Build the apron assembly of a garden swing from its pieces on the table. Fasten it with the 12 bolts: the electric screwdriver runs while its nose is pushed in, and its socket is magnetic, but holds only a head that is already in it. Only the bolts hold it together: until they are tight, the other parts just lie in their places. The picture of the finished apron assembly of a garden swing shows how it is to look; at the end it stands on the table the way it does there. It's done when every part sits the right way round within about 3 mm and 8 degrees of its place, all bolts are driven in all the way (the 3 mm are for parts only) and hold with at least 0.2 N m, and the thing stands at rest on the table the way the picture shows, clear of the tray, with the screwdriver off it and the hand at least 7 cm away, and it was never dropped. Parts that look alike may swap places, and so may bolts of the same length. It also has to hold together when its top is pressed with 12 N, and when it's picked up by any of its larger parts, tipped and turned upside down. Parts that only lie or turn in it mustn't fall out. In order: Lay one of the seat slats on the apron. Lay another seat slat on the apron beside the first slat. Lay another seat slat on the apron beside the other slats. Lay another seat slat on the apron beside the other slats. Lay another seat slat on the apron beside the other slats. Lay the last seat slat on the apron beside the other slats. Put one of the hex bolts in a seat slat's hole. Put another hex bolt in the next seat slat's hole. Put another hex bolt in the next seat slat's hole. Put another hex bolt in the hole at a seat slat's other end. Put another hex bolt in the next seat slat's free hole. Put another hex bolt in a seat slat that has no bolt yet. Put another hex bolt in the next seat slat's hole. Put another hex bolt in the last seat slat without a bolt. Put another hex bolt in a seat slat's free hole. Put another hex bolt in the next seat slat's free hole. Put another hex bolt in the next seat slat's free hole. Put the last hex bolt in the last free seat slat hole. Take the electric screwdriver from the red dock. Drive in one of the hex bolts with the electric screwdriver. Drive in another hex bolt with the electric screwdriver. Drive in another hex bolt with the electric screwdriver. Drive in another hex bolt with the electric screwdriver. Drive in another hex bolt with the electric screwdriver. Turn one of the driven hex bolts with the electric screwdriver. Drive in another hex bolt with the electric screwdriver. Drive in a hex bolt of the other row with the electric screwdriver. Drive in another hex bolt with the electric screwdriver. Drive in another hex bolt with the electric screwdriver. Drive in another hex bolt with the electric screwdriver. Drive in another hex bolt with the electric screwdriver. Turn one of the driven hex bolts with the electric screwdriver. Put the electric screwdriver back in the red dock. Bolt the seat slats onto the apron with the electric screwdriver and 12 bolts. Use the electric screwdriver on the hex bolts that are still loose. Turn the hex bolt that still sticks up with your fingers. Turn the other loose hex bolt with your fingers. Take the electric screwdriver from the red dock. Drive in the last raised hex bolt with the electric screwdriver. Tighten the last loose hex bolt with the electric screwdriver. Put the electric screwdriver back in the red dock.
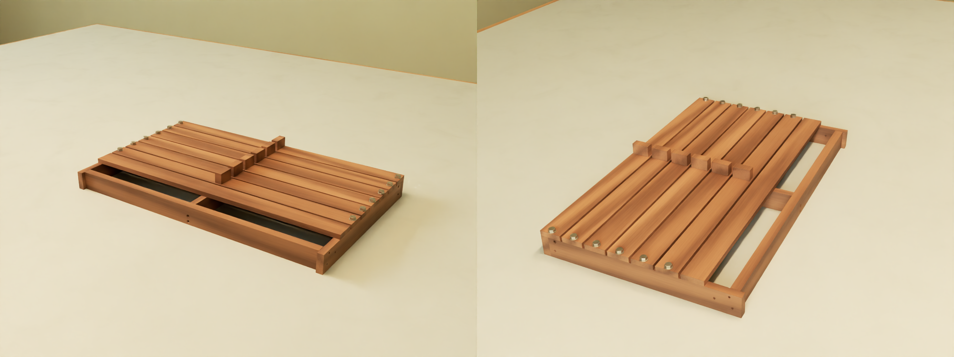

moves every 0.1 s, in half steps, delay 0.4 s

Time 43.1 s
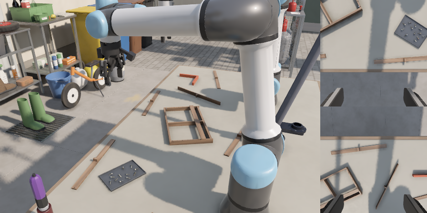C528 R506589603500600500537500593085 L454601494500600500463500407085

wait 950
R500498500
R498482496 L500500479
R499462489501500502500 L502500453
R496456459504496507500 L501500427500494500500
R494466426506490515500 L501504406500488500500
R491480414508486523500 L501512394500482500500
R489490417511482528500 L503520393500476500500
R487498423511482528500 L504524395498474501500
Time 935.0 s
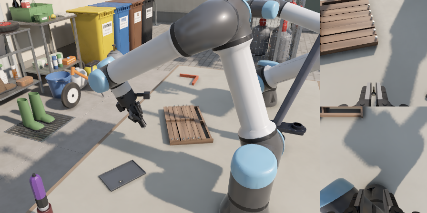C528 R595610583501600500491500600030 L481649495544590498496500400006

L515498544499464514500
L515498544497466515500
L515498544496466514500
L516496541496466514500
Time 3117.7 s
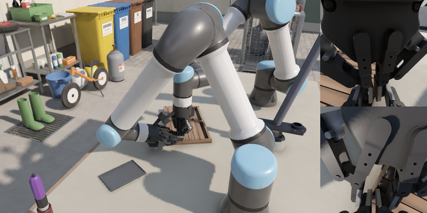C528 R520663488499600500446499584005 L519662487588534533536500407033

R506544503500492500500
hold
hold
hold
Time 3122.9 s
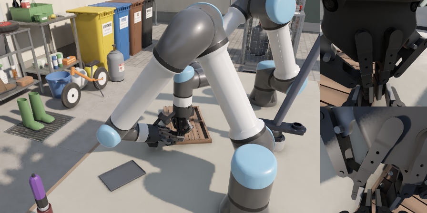C528 R520663488498600500439499579005 L518662487588534534536500407034

R506542503501490497500
hold
R506544503502490499500
R506544503502490499500
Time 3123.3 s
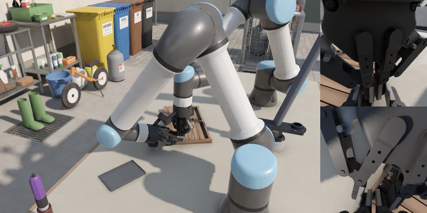C528 R520663488498600500438499578005 L518662487588534534536500407034

R506544503501490497500
R506544503501490497500
hold
R506542503501490497500
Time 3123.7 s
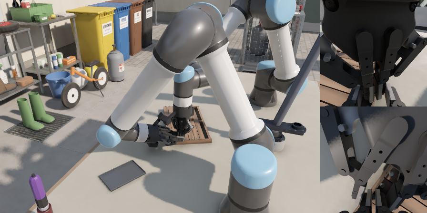C528 R520663488498600500437499577005 L518662487588534534536500407034

hold
R506544503501490497500
R506544503501490497500
hold
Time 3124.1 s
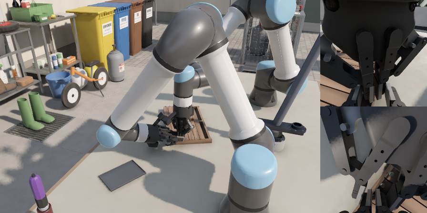C528 R520663488498600499436499577005 L518662487588534534536500407035

R504544503503490496500
hold
R506542503501490497500
hold
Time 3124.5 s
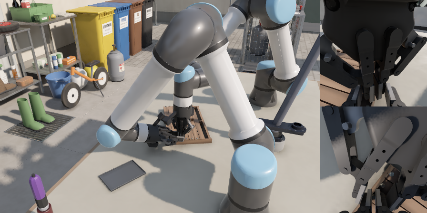C528 R520663488498600499435499576005 L518662487588534534536500407035

hold
hold
hold
hold
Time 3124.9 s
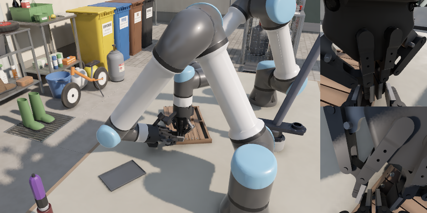C528 R520663488498600499434499575005 L518662487588534534536500407035

hold
hold
hold
hold
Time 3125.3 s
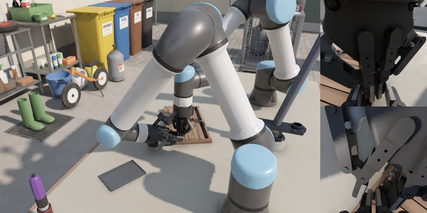C528 R520663488498600499433499575005 L518662487588534534536500407035

hold
hold
hold
hold
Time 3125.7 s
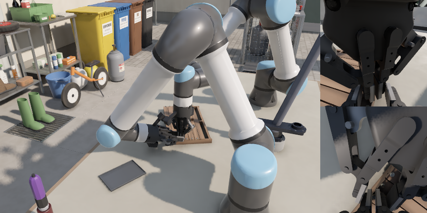C528 R520663488498600499433499574005 L518662487588534534536500407035

hold
hold
hold
hold
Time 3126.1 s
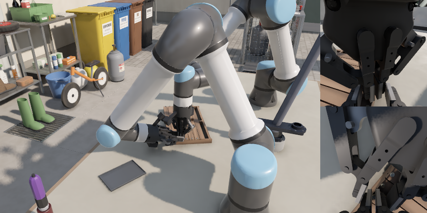C528 R520663488498600499433499574005 L518662487588534534536500407035

hold
hold
hold
hold
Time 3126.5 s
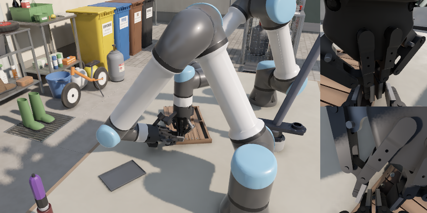C528 R520663488498600499433499574005 L518662487588534534536500407035

hold
hold
hold
hold
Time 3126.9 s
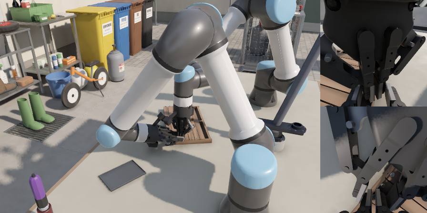C528 R520663488498600499433499574005 L518662487588534533536500407035

hold
hold
hold
hold
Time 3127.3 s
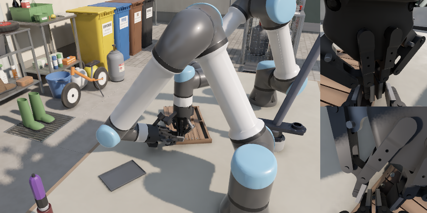C528 R520663488498600499433499574005 L518662487588534533536500407035

hold
hold
hold
hold
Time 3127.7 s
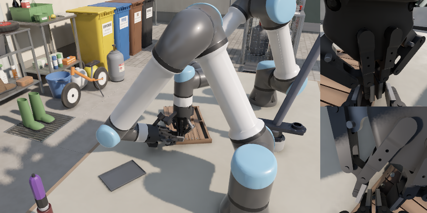C528 R520663488498600499433499574005 L518662487588534533536500407035

hold
hold
R504544503503494496500
hold
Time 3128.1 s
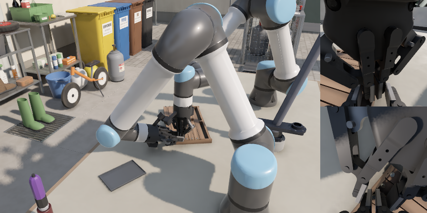C528 R520663488498600499433499574005 L518662487588534533536499407035

hold
hold
hold
hold
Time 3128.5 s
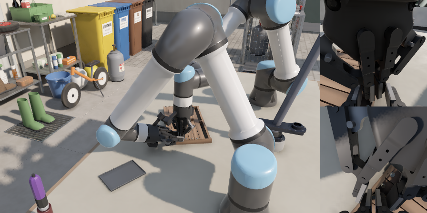C528 R520663488498600499433499574005 L518662487588534534536500407035

hold
hold
hold
hold
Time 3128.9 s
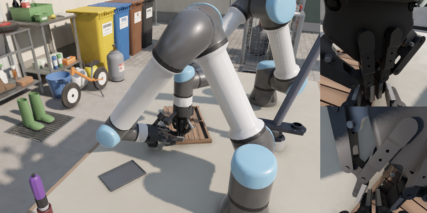C528 R520663488498600499433499574005 L518662487588534533536500407035

hold
hold
hold
hold
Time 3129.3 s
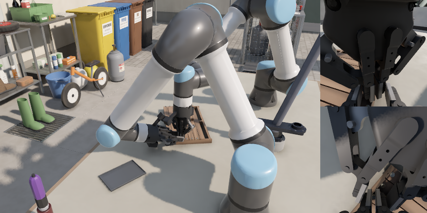C528 R520663488498600499433499574005 L518662487588534533536500407035

hold
hold
hold
R506542503
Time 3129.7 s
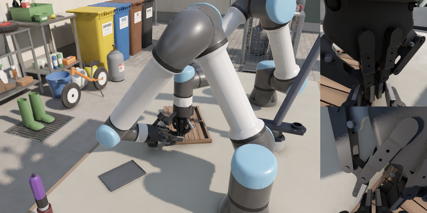C528 R520663488498600499432499574005 L518662487588534533536500407035

hold
hold
hold
hold
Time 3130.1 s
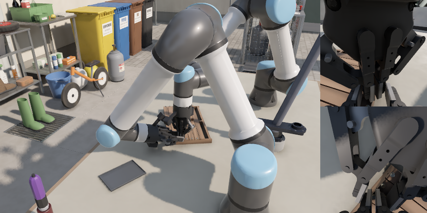C528 R520663488498600499433499574005 L518662487588534533536500407035

hold
hold
hold
hold
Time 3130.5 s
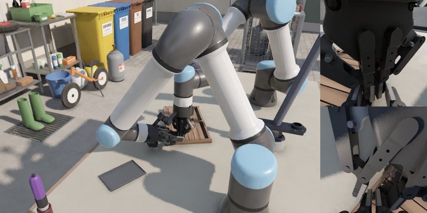C528 R520663488498600499432499574005 L518662487588534533536500407035

hold
hold
hold
hold
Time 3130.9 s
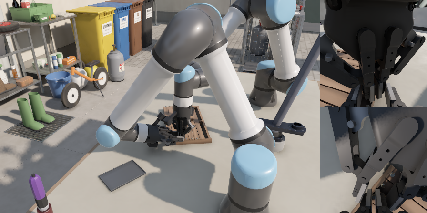C528 R520663488498600499433499574005 L518662487588534533536499407035

hold
hold
hold
hold
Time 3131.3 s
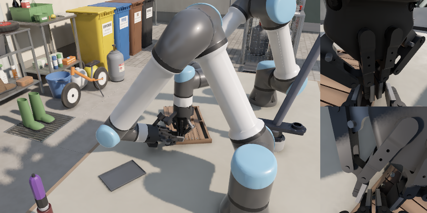C528 R520663488498600499433499574005 L518662487588534533536499407035

hold
hold
hold
hold
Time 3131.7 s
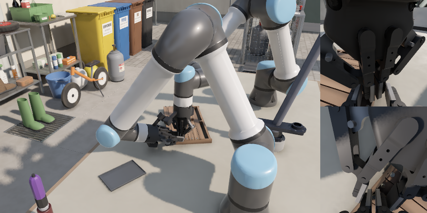C528 R520663488498600500432499574005 L518662487588534533536499407035

hold
hold
hold
L502498504503494501500
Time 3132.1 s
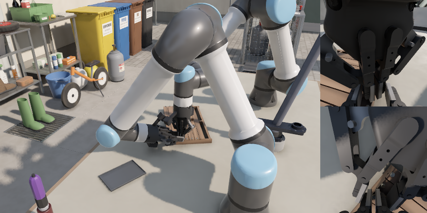C528 R520663488498600500432499574005 L518662487588534533536499407035

L503498501503482501500
L503498501501472502500
L504498503500470500500
L504498503502472499500
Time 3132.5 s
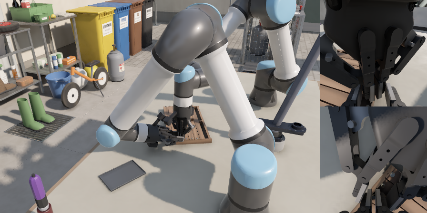C528 R520663488498600500432498573005 L518662487588534535537499407035

L502500504502472499500
L502500504500470500500
L501500502500470500500
L500500500500478500500
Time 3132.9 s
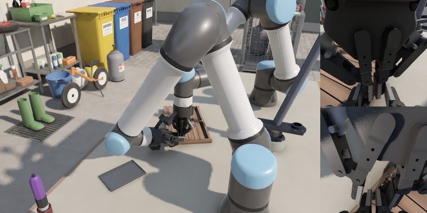C528 R520663488498600499431499572005 L518662487579534552555500416033

L498498501
hold
hold
hold
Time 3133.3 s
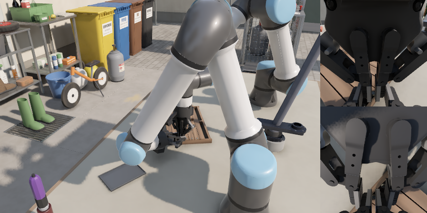C528 R520663488498600500430499572005 L519662487568534565569500428031

hold
hold
hold
hold
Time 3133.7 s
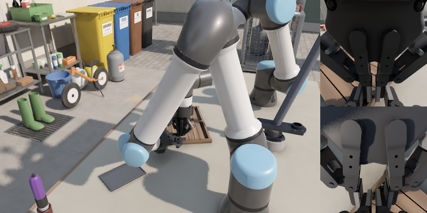C528 R520663488498600500431499572005 L519662487567534566570500428030

hold
hold
hold
hold
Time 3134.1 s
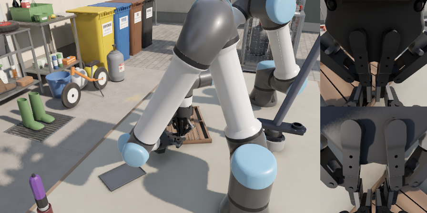C528 R520663488498600500431499572005 L519662487567534566570500428030

hold
hold
hold
hold
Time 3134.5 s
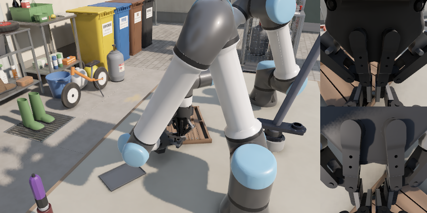C528 R520663488498600500431499572005 L519662487567534566570500428030

hold
hold
hold
hold
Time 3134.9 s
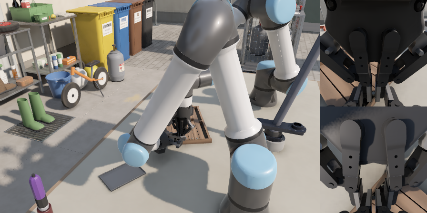C528 R520663488498600500431499572005 L519662487567534566570500428030

hold
hold
hold
hold
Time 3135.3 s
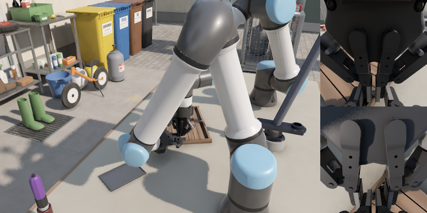C528 R520663488498600500431499572005 L519662487567534566570500428030

hold
hold
hold
R506542503
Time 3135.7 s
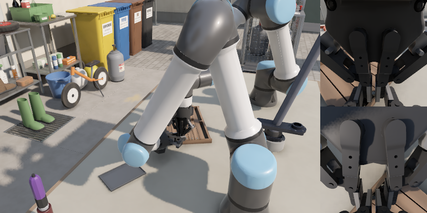C528 R520663488498600500431499572005 L519662487567534566570500429030

hold
hold
hold
hold
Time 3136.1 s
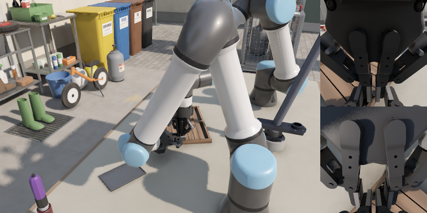C528 R520663488498600500431499572005 L519662487567534566570500429030

hold
hold
hold
hold
